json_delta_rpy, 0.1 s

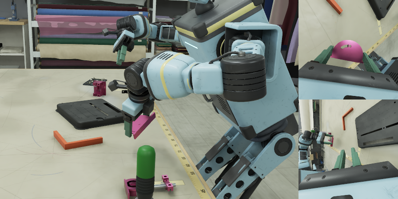R 416 -177 229, 18 75 -64, 36 -66 -66, 19. L 397 221 97, -5 -48 -88, -65 -65 39, 89. Base. Camera 554 1289 488, -17 -95 -28, -99 17 4

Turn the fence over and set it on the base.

{"right": {"position": {"x": -1.2, "y": 16.4, "z": 4.0}, "rotation": {"roll": 3.5, "pitch": -1.8, "yaw": 0.6}, "grip": 0.16}, "left": {"position": {"x": 1.7, "y": -10.4, "z": 6.4}, "rotation": {"roll": -2.4, "pitch": 2.7, "yaw": 3.4}, "grip": 0.72}}
